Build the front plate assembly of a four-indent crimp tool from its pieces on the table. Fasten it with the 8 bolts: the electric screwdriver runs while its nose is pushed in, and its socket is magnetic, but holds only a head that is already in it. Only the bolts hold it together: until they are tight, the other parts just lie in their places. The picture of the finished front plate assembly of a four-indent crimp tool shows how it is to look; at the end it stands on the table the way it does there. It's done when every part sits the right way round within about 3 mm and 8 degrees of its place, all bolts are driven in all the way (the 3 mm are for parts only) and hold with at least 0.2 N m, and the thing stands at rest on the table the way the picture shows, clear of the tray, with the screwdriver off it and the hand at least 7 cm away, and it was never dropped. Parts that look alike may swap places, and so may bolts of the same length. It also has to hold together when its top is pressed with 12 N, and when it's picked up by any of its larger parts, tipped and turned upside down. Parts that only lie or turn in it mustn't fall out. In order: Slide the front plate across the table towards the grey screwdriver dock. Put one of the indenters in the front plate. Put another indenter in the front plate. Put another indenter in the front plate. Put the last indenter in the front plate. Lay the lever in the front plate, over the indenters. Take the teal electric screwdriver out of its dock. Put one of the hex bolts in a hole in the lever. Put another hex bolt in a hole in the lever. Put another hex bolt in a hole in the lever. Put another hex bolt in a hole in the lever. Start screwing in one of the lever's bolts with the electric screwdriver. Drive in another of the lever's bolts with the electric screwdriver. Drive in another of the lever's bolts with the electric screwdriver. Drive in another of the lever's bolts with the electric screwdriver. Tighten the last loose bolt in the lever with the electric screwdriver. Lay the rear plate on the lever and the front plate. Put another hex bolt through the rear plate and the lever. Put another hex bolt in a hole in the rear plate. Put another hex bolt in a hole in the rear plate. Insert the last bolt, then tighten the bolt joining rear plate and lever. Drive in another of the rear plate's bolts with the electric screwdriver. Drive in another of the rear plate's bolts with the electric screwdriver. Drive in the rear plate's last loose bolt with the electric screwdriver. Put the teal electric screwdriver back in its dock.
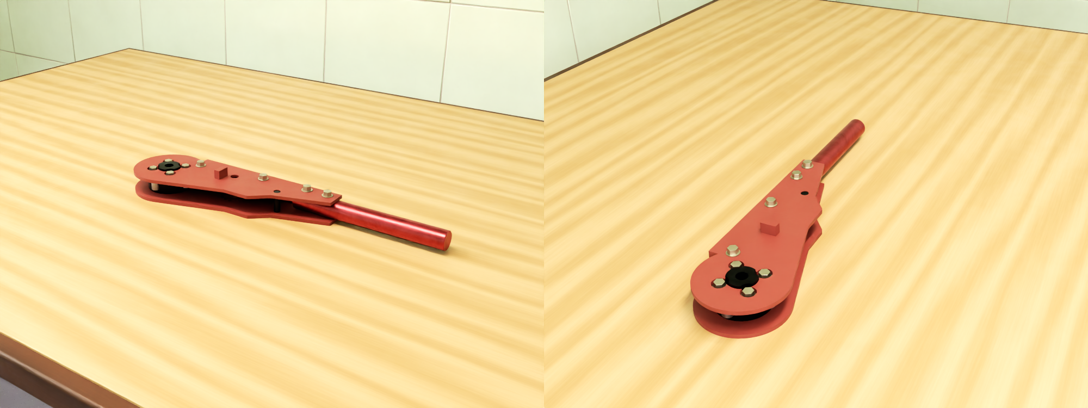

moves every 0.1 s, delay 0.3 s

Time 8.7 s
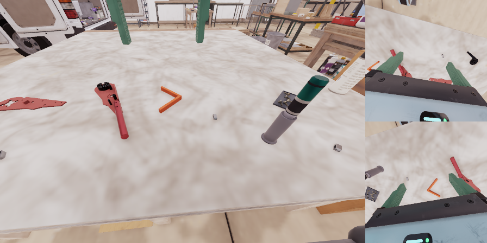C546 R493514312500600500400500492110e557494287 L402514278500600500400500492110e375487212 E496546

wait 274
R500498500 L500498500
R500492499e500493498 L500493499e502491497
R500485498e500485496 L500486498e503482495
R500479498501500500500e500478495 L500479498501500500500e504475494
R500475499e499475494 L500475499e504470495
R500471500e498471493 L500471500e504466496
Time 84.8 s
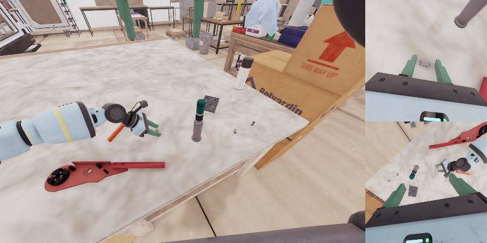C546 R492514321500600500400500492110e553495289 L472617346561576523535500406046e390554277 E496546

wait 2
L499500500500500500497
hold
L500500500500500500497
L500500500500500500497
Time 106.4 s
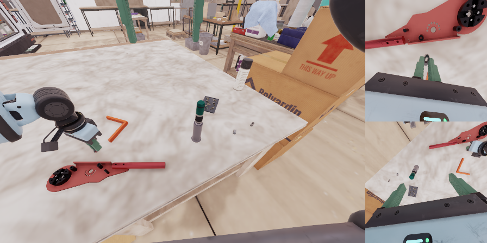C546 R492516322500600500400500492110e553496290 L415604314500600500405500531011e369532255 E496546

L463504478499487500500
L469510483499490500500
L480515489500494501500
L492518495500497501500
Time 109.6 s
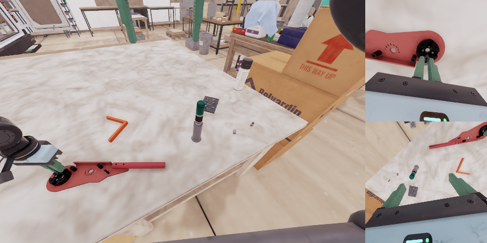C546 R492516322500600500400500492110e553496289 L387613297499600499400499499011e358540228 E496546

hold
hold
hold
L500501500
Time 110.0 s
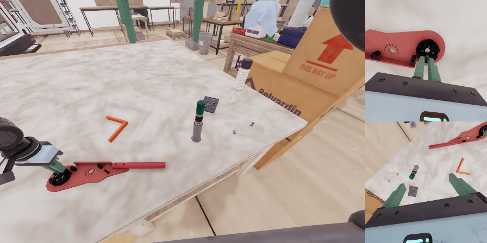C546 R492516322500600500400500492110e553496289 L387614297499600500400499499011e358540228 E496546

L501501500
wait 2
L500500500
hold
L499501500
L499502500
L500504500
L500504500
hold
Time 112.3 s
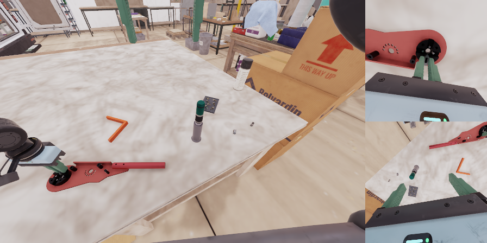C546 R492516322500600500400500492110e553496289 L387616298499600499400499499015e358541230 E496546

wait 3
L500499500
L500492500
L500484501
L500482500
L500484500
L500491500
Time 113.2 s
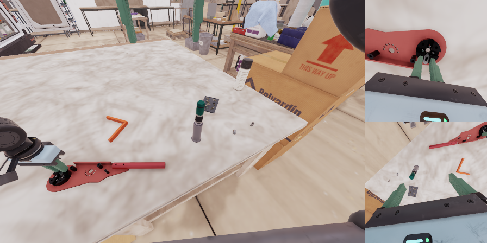C546 R492516322500600500400500492110e553496289 L387614298499600500400499499018e358540229 E496546

L500497500
hold
hold
hold
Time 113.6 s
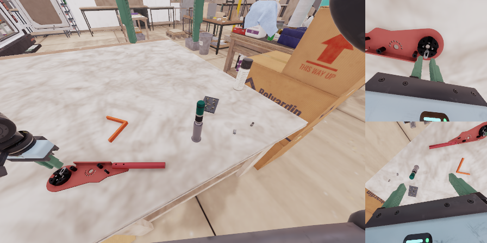C546 R492516322500600500400500492110e553496289 L387608298499600500400499499018e358540228 E496546

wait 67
E503500
E520501
E550503
E584505
E611507
E623508
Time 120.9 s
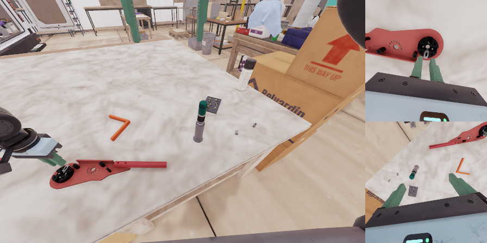C546 R496516322500600500400500496110e556496287 L390608303499600500400499503018e358540234 E498546

E618507
E596506
E561504
hold
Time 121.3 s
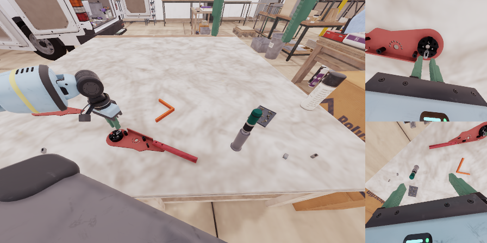C547 R537515315500600500409500541110e575495258 L433607345499600500412499547018e374539298 E524548

hold
hold
hold
hold
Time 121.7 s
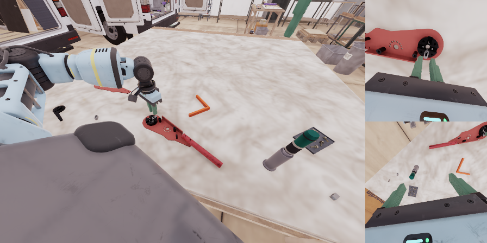C548 R558515303500600500423500564110e579495237 L466607360499600500428499569018e396539330 E540549

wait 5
L497500500500499500500
L488500500500496500500
L477499500500491500505
L465498502500486500500
L457498503500483500500
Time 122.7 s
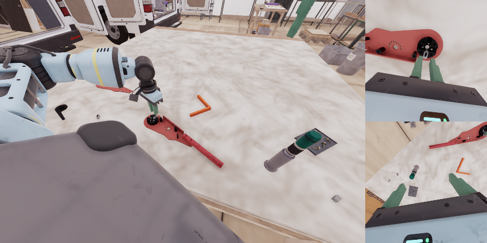C548 R559515303500600500423500564110e579495237 L466607360499600500427499568018e396539330 E540549

L452499503500482500500
L451500503500482500500
L452500502500482500500
L452500502500481500503e478513470
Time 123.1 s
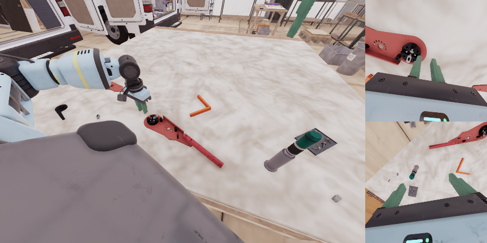C548 R559515303500600500423500564110e579495237 L450606361499600500414500551023e386542322 E540549

L451499502500481500500
L452498503500481500500
L452498503500482501500e487509475
L453499502500482501504
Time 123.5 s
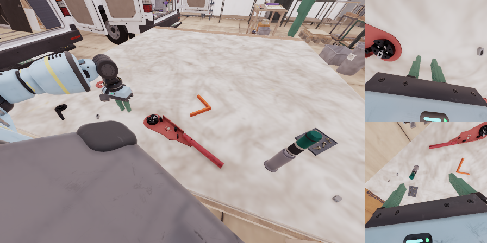C548 R558514302500600500423500564110e579494237 L428605361500600500403500525026e375545309 E540549

L453500501500481500500
L452502501500481500500
L454501501500483500500e494506484
L460502502500485501500
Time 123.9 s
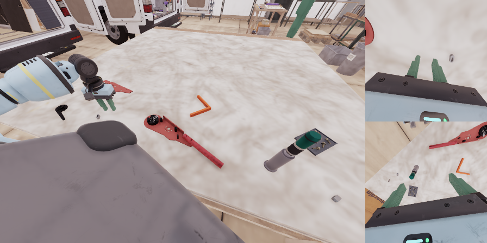C548 R559515303500600500423500564110e579495237 L408606363500600500400500498030e369551298 E540549

L476508502500490501500
L490513501500496500505
L497509500
L500503500500500500497
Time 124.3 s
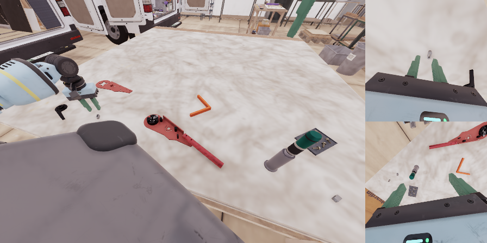C548 R559515303500600500423500564110e579495237 L390606363500600500403500474030e366552290 E540549

hold
hold
hold
hold
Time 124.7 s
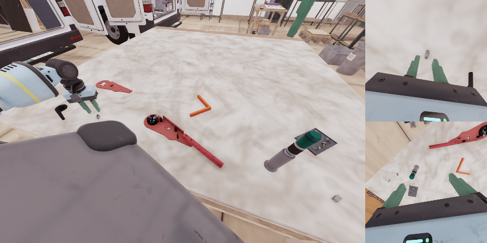C548 R559515303500600500423500564110e579495237 L389609363500600499404500472032e366552290 E540549

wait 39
L500501500
L499508500500501501500
L497515499
L498516499500501500500e500504498
L499514499
L500512500
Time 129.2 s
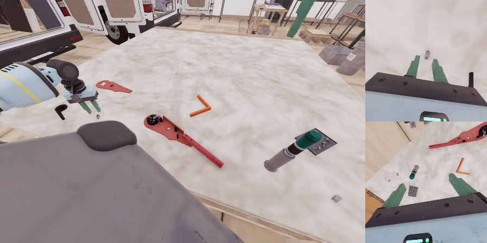C548 R559515303500600500423500564110e579495237 L389611363500600499404500473032e366552290 E540549

L500510500
L500506500
hold
hold
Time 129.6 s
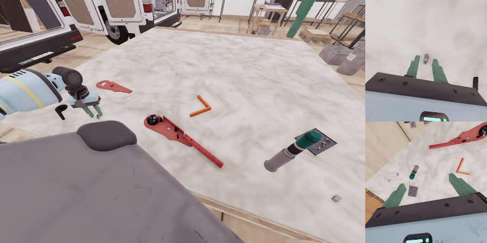C548 R559515303500600500423500564110e579495237 L388618363500600499404500474032e366553290 E540549

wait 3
L500499500
L500499500500500500497
L500499500
hold
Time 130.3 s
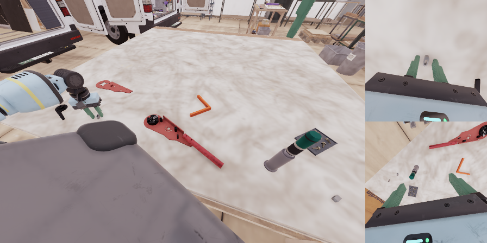C548 R559515303500600500423500564110e579495237 L388619363500600499404500474032e366553290 E540549

L500500500500500500497
hold
L500500500500500500497
hold
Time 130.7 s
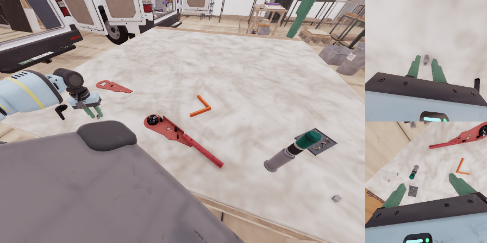C548 R559515303500600500423500564110e579495237 L388618363500600500404500474029e366553290 E540549

L500500500500500500497
hold
L500500500500500500497
hold
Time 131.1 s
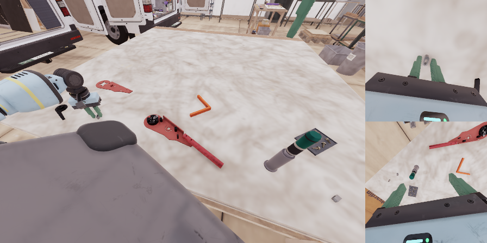C548 R559515303500600500423500564110e579495237 L388618363500600500404500474023e366553290 E540549

L500500500500500500497
hold
L500500500500500500497
hold
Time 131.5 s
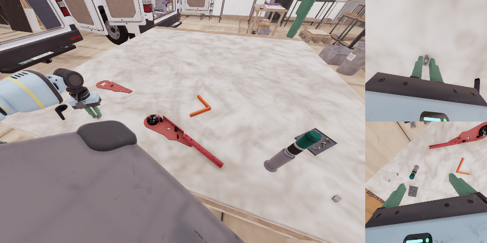C548 R559515303500600500423500564110e579495237 L388618363500600500404500474017e366553290 E540549

L499500500500500500497
hold
L500500500
hold
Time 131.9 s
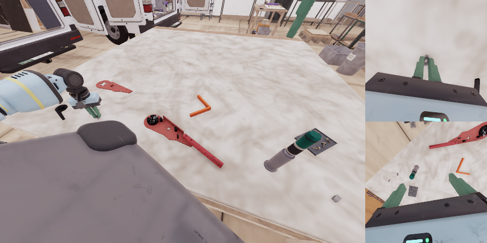C548 R559515303500600500423500564110e579495237 L388618363500600500404500474012e366553290 E540549

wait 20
L500498500
L500488500
L501477499500501500500
L507467498500503500500e499500499
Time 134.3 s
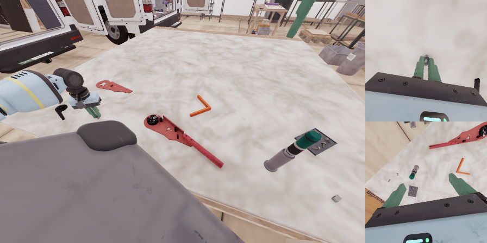C548 R559515303500600500423500564110e579495237 L388618363500600500404500474011e366553290 E540549

Re500500500 L516465498500506500500
L530476496500512500500e502498507
Re501497499 L542489495500518500500
L547498493499521501500e506499515
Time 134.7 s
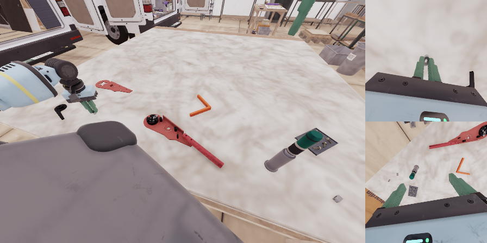C548 R558514302500600500423500564110e579494237 L391605362500600500402500478011e365551289 E540549

L550498494500521500500
L550500494500520500500
L550499494500520499500
L550499493499520499500
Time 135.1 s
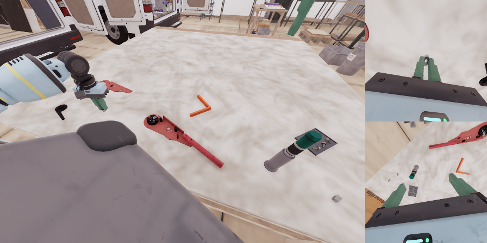C548 R558515303500600500423500564110e579494237 L408602360499600500400499503011e367550294 E540549

L549499492499520500500
L548500492500520500500
L548500492500520499500
L548500492500520499500
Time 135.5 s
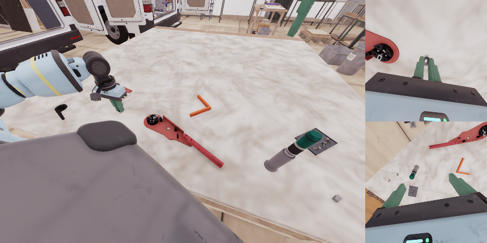C548 R558515303500600500423500564110e579494237 L432602357499600500407499536011e374546307 E540549

L547501492500519500500
L538508493500515500500
L527515496500511499500
L512519498
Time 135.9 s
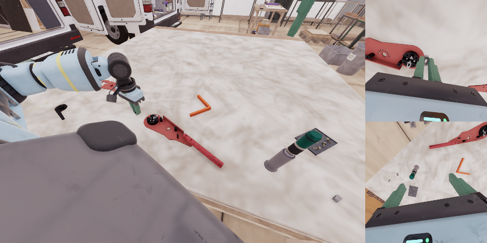C548 R558515303500600500423500564110e579494237 L450602354499600500420499559011e381543316 E540549

L502517500e504498503
L499510500500500500500
hold
hold
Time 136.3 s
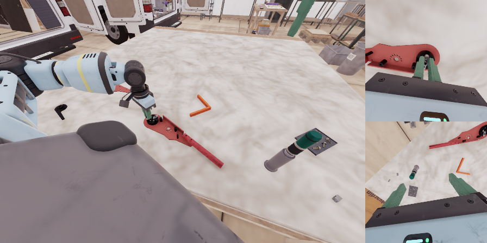C548 R558515303500600500423500564110e579495237 L460609352499600500428500570011e389542324 E540549

hold
hold
L500500500
hold
hold
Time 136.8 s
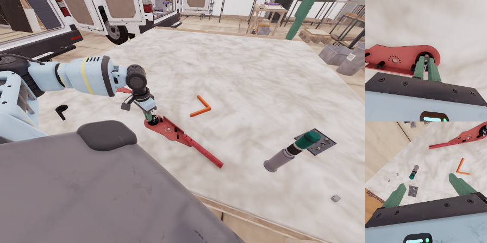C548 R559516303500600500423500564110e580495237 L460611352499600500428500570011e389542325 E540549

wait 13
L500502501
L500504501
L500505501
L500505501
L500504501
hold
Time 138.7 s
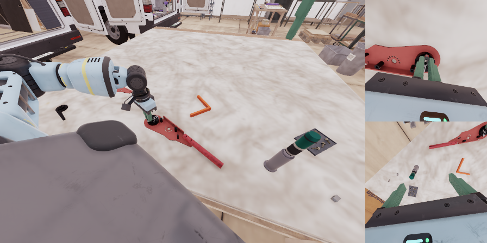C548 R559516303500600500423500564110e580495237 L460612352499600500428500570011e390542325 E540549

L499501501
hold
hold
hold
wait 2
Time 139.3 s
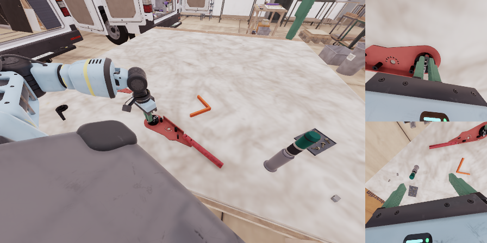C548 R559516303500600500423500564110e580495237 L460614353500600500428500570011e390542325 E540549

L500501500
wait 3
L499501501
hold
L499503501
L499505500
L499505500
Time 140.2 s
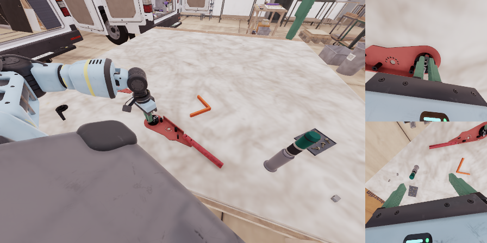C548 R559516303500600500423500564110e580495237 L460614353500600500428500570011e390542325 E540549

hold
hold
hold
hold
